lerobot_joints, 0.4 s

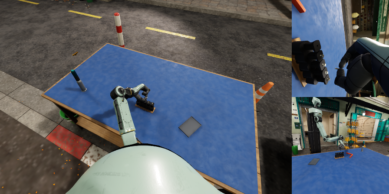R joints -12 19 89 -54 -85 10, 655 -72 135, -17 -67 -72, 95 -32 7, 0, tips 22 45 129, 24 68 131, 8 52 87, -13 49 78. Torso joints 653. Base. Camera 104 -7 866, 61 -6 -79, -10 -100 0
{"j1.pos": -12.5, "j2.pos": 19.2, "j3.pos": 88.9, "j4.pos": -53.9, "j5.pos": -85.2, "j6.pos": 10.0, "grip.pos": 0, "thumb_x.pos": 21.7, "thumb_y.pos": 45.3, "thumb_z.pos": 128.8, "index_x.pos": 24.5, "index_y.pos": 67.5, "index_z.pos": 130.9, "middle_x.pos": 8.5, "middle_y.pos": 52.2, "middle_z.pos": 86.8, "ring_x.pos": -13.4, "ring_y.pos": 48.6, "ring_z.pos": 77.7, "t1.pos": 653.2, "forward.pos": 0.0, "left.pos": 0.0, "turn_left.pos": 0.0}

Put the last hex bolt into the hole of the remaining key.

{"j1.pos": -19.2, "j2.pos": 26.5, "j3.pos": 70.7, "j4.pos": -62.6, "j5.pos": -83.9, "j6.pos": 11.5, "grip.pos": 0, "thumb_x.pos": 21.6, "thumb_y.pos": 46.1, "thumb_z.pos": 127.9, "index_x.pos": 24.4, "index_y.pos": 67.4, "index_z.pos": 130.0, "middle_x.pos": 8.4, "middle_y.pos": 52.2, "middle_z.pos": 87.0, "ring_x.pos": -13.4, "ring_y.pos": 48.6, "ring_z.pos": 77.6, "t1.pos": 653.2, "forward.pos": 0.0, "left.pos": 0.0, "turn_left.pos": 0.0}
